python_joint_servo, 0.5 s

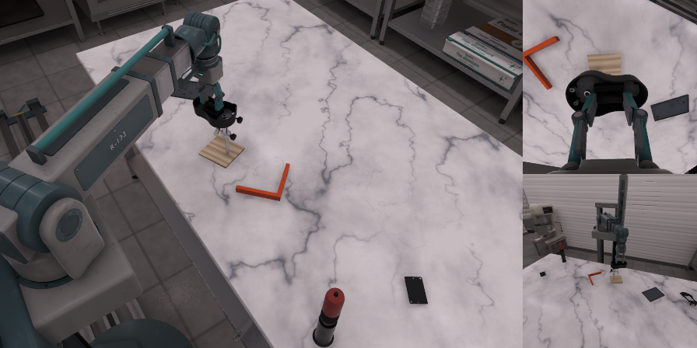R joints -31 90 58 58 0 -90 10, 546 299 199, 2 0 -100, -36 93 0, 42. Torso joints 691. Base. Camera 136 -548 972, 37 54 -76, 82 -57 0
arm.servo_j([-0.546, 1.579, 0.058, 0.058, -0.008, -1.563, 0.177])
arm.gripper.move(0.042)
torso.move(0.691)
base.move(0.000, 0.000, 0.000)

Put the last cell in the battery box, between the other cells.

arm.servo_j([-0.546, 1.553, 0.058, 0.058, -0.008, -1.537, 0.177])
arm.gripper.move(0.037)
